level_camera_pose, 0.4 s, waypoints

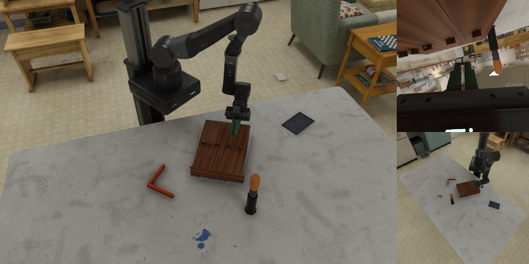R 127 1044 1021, -25 36 -90, 93 -15 -32, 6. Base. Camera 1172, -2 71 70, 100 3 0
R532761505475536410593485468006 B500500500

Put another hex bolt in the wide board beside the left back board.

R527768503480537409598499478000
